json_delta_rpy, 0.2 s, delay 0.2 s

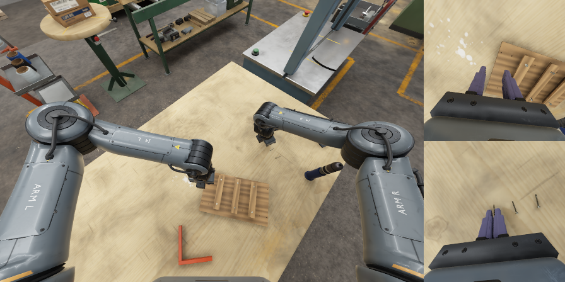R 564 -305 28, 14 -41 -90, -94 -33 0, 6. L 339 38 81, -1 -1 -100, -9 -100 1, 38. Base. Head 0 64. Camera 222 0 726, 44 0 -90, 0 -100 0

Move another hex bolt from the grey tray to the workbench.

{"right": {"position": {"x": -0.2, "y": 0.4, "z": -2.4}, "grip": 0.00}}
